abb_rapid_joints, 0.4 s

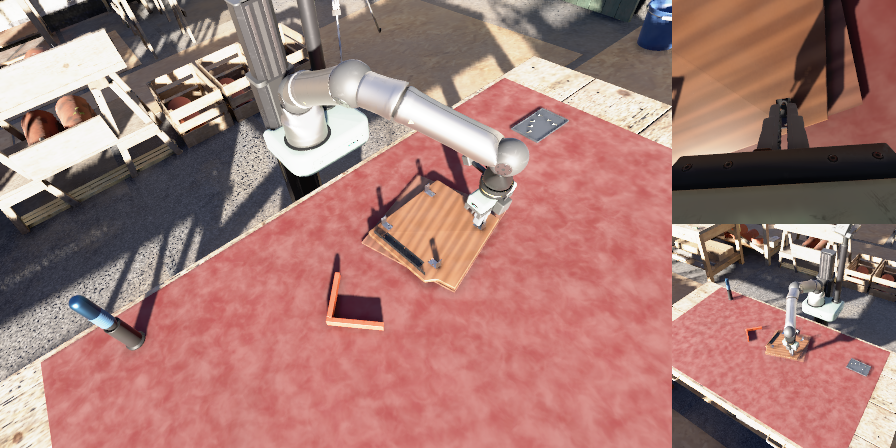R joints 6 58 36 63 -29 75 -153, 669 127 44, -12 0 -99, 0 100 0, 6. Torso joints 403. Base. Camera 1001 -423 808, -57 27 -77, 58 80 -15
MoveAbsJ [6.4,58.2,36.1,62.6,-29.3,74.8,-153.2], vmax, fine, tool0;
g_MoveTo 6.1;
Set_torso [403.3];
Set_base [0.0,0.0,0.0];

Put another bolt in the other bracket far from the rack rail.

MoveAbsJ [6.3,58.5,36.0,62.4,-29.4,74.6,-153.1], vmax, fine, tool0;
g_MoveTo 3.9;
